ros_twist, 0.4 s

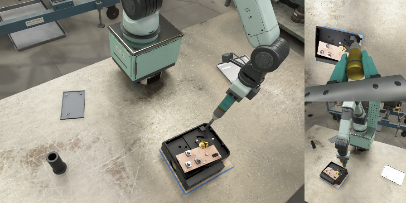R 461 12 244, -12 -9 -99, -27 96 -5, 32. Camera 662 -489 829, -46 40 -80, 57 82 8

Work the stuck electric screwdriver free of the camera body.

twist: {linear: {x: -0.014, y: -0.004, z: 0.004}, angular: {x: 0.00, y: -0.08, z: 0.00}}
gripper: {position: 0.001}
